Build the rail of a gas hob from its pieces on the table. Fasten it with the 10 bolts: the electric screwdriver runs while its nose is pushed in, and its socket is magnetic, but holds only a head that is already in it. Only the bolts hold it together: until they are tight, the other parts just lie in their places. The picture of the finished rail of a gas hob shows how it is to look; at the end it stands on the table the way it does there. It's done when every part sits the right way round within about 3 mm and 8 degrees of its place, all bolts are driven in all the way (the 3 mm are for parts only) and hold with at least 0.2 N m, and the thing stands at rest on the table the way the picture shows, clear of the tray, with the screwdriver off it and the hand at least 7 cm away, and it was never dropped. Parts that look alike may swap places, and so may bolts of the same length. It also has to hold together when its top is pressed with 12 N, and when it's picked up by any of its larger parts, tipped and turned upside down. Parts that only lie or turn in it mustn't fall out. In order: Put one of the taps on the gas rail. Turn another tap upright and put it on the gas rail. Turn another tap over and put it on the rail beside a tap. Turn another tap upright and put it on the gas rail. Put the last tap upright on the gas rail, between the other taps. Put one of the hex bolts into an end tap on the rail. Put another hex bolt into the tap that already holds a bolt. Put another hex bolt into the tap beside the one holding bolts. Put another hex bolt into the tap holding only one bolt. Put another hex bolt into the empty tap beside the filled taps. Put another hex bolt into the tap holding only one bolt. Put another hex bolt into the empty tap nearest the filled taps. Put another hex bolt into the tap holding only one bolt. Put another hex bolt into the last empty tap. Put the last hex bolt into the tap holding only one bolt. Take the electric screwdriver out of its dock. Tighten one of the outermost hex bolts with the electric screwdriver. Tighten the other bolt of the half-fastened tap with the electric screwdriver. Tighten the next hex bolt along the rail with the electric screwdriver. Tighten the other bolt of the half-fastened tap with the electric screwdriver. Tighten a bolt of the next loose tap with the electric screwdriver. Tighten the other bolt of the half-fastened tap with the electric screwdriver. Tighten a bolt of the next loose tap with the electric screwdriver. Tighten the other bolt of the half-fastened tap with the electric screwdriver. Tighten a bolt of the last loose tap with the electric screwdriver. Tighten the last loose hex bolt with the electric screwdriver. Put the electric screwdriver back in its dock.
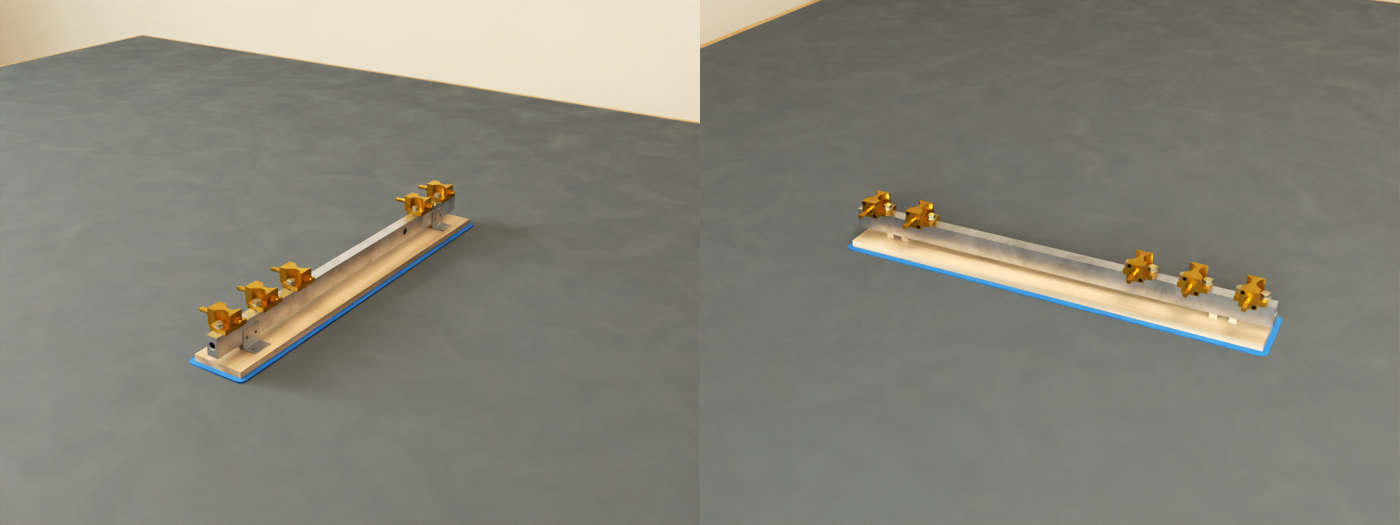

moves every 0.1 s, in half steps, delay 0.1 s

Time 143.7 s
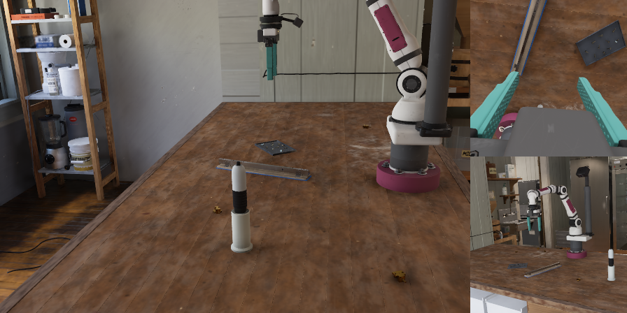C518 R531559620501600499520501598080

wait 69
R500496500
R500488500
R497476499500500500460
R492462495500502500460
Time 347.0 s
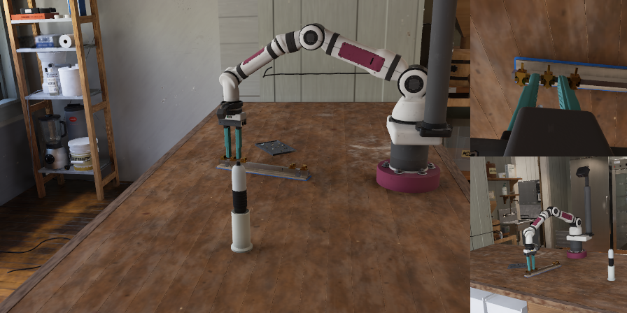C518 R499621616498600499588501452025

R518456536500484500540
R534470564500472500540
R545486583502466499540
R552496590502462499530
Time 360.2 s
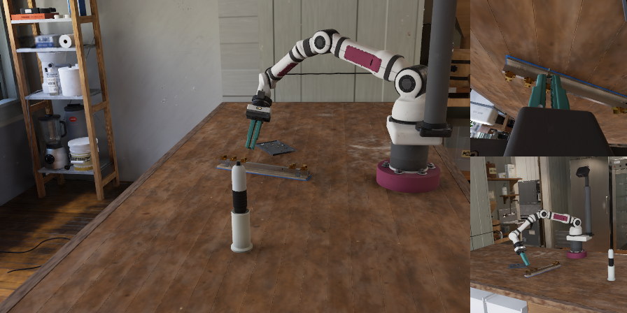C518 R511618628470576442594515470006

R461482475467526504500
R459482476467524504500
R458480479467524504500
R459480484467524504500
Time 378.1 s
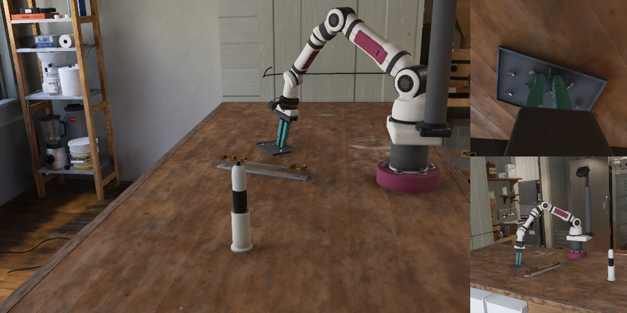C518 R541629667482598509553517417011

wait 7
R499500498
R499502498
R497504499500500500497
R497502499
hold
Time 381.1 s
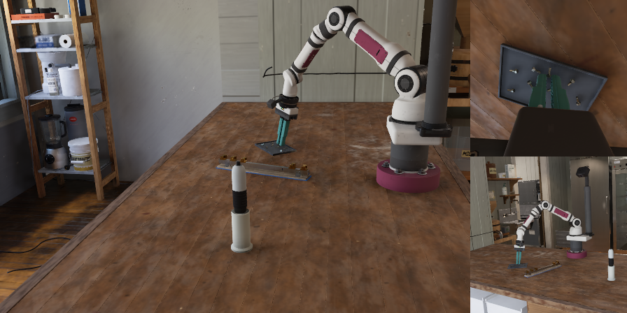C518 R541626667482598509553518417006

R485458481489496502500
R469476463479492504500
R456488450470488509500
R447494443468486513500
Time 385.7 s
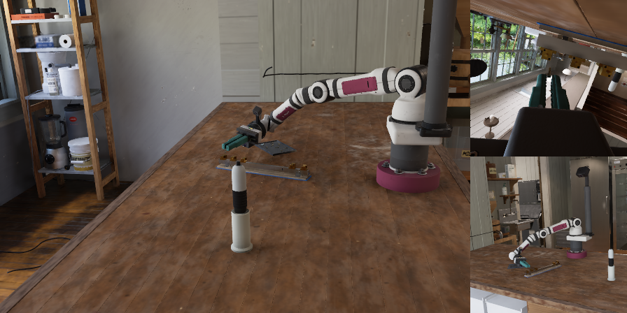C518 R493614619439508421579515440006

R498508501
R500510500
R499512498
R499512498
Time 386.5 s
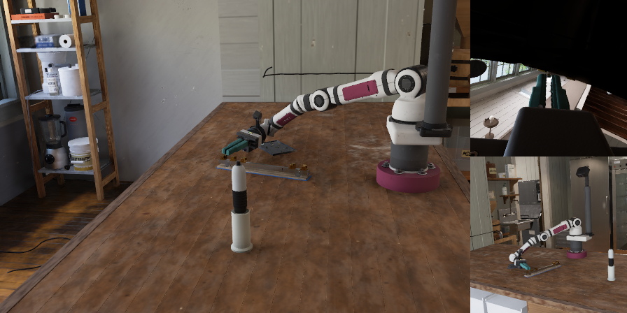C518 R492618619439508421579515440006

hold
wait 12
R499502498
R499504498
hold
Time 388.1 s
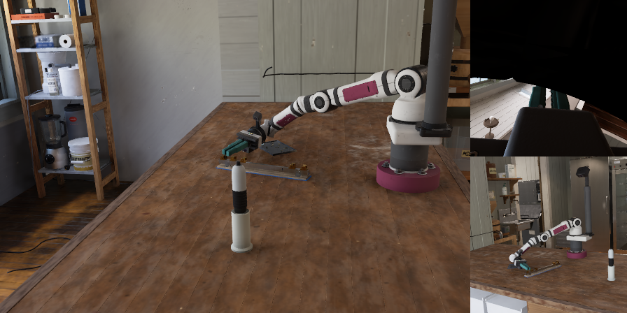C518 R492619619439508421579515440006

hold
hold
hold
hold
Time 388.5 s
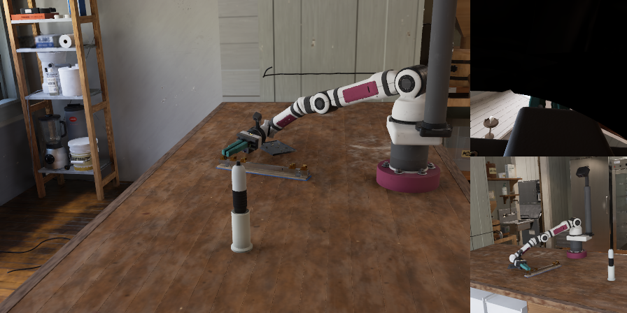C518 R492619619439508421579515440006

R501502502497500499500
R501502502494500499500
hold
hold
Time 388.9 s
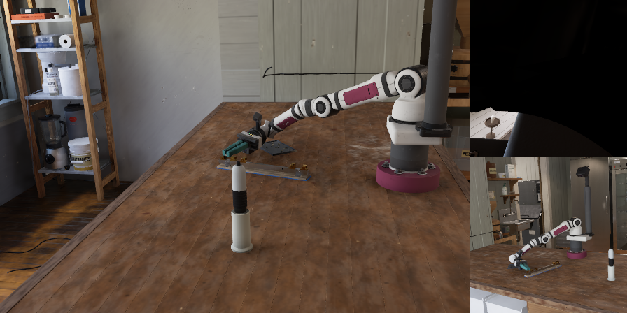C518 R492619619439507421579514440006

hold
hold
R500500500500500500506
hold
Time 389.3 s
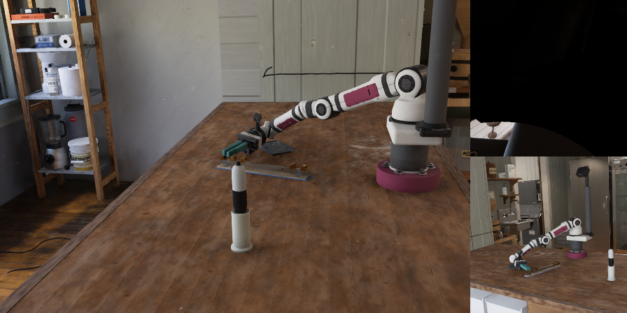C518 R492619619439507421579513440006

hold
hold
hold
R500498500
R500496500499500498500
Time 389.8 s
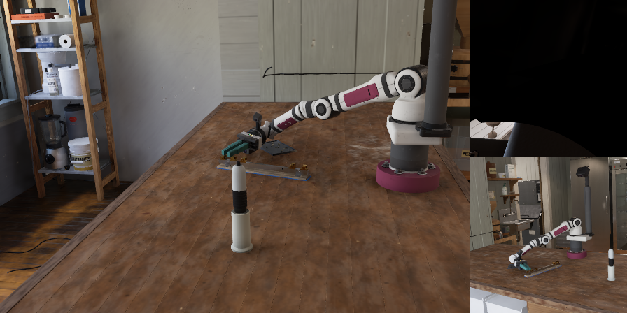C518 R492619619439507421579513440012

R500492500498500494500
R500490500496500490528
R500488500496500486500
R500490500496500486500
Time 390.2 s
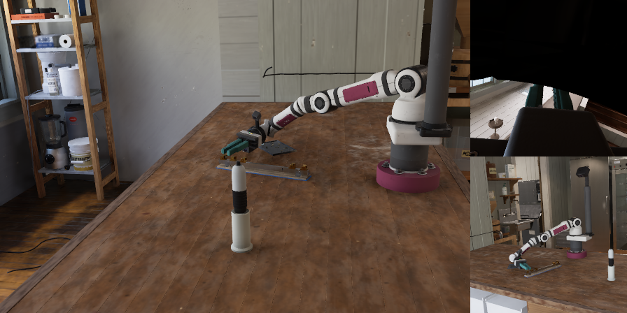C518 R492618619439508421579510439012

R500492500497500488500
R500496500497500492500
hold
hold
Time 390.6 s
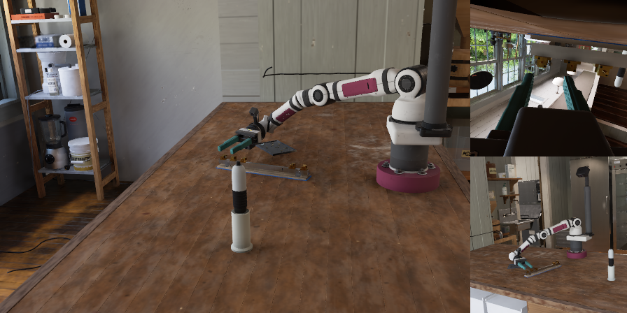C518 R492616619439511421579501439040

hold
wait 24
R500496500
R500486500
R500474500502500499478
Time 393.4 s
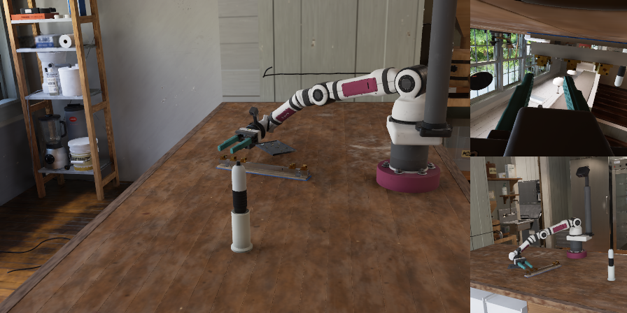C518 R492616619439511421579501439040

R503462501502498496500
R510464501506496491500
R517482501515492483500
R524502501520490475500
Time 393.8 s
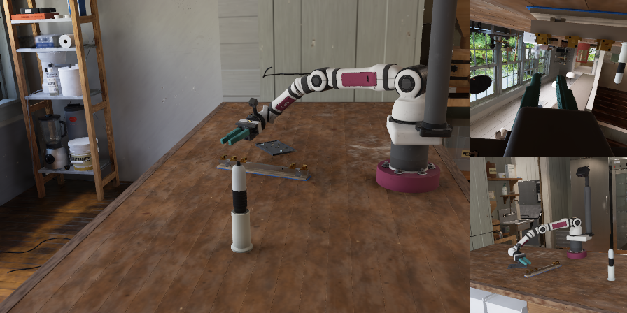C518 R494609619441516421580500440018

R533512503523490473500
R538516507525490472500
R541518512527490471500
R541520516528490473500
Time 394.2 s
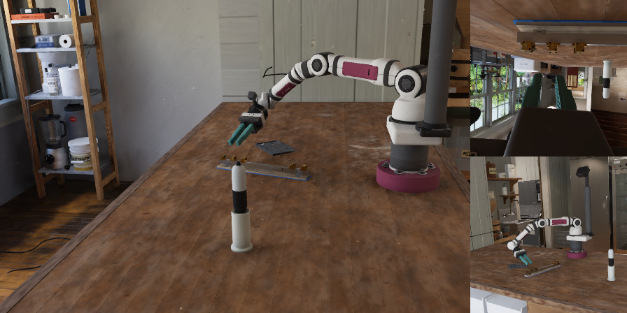C518 R500611620452539422583494445018

R546520520528490473500
R549520525528490473500
R551520532531492473500
R552518533531492473500
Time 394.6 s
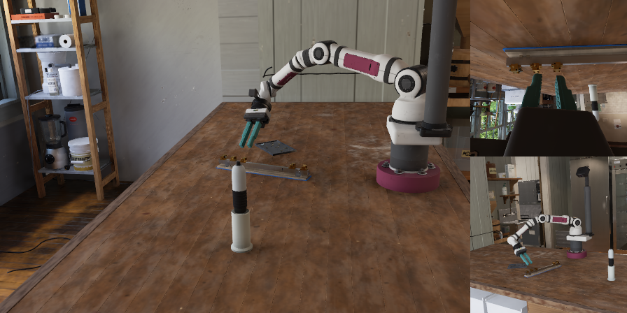C518 R510616625466562429585488448018

R554516537531492473500
R556514540532492475500
R558512543532494475500
R559510548532494475500
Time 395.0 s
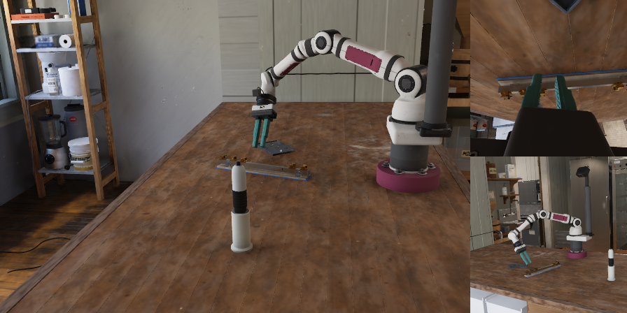C518 R521618632481580444585485449018

R556510550533492477500
R552510552534492479500
R545512552530494481500
R537512547527494483500
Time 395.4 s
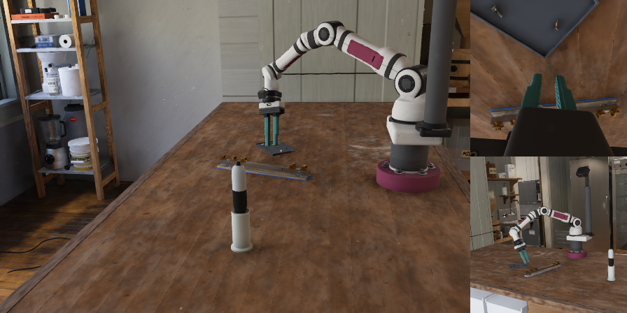C518 R532620642496593463584483449018

R531514535522494486500
R523514525517496489500
R516514521513498494500
R510514515
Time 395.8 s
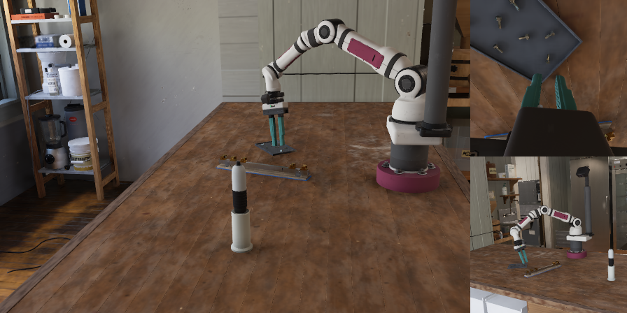C518 R538623649505597475584483449018

R505512508503498498500
R502508503
R500504500502500499500
hold
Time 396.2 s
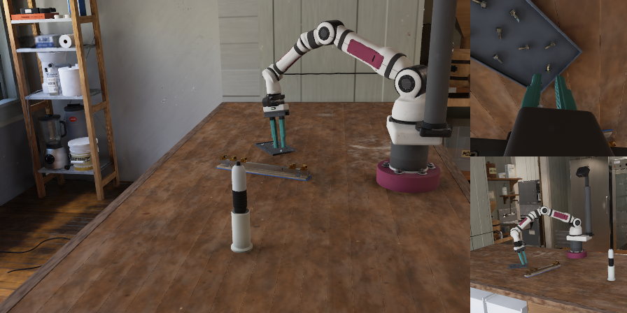C518 R539625651507597478585483450018

hold
R500500500
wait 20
R500500500500500500493
R500504500500502500500
R500508500500504500500
R500510500
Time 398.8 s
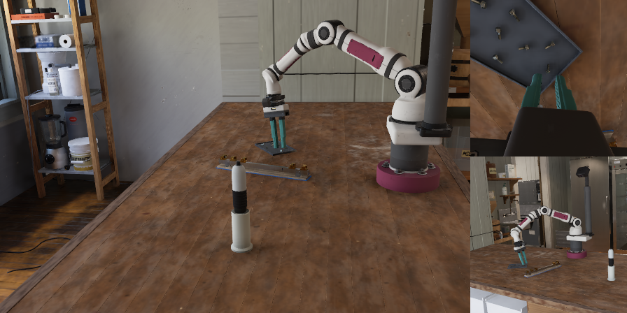C518 R539626651506597478584483449013

R499510498
R499508498
R499506498
R500506500
